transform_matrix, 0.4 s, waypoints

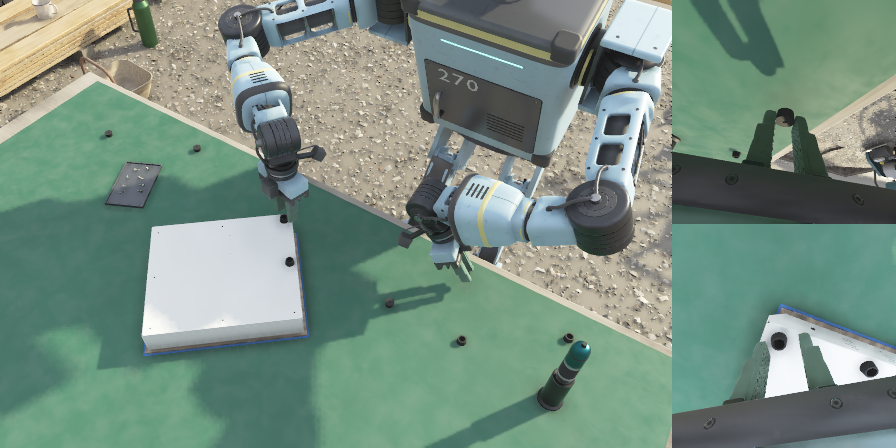R 474 -254 854, 1 1 -100, 26 97 1, 32. L 367 135 801, -13 47 -87, -97 -26 0, 19. Base. Camera 1137 315 1819, -54 -36 -76, -55 83 0
right matrix: -0.966 0.259 0.007 0.474 0.259 0.966 0.009 -0.254 -0.004 0.010 -1.000 0.854; gripper: 0.032
left matrix: 0.227 -0.965 -0.127 0.367 -0.841 -0.261 0.475 0.135 -0.491 -0.001 -0.871 0.801; gripper: 0.019
base: 0.000 0.000 0.000

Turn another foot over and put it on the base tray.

right matrix: -0.981 0.190 0.042 0.464 0.190 0.887 0.422 -0.199 0.043 0.422 -0.906 0.888
left matrix: 0.189 -0.980 -0.058 0.388 -0.978 -0.193 0.083 0.086 -0.093 0.041 -0.995 0.850; gripper: 0.000
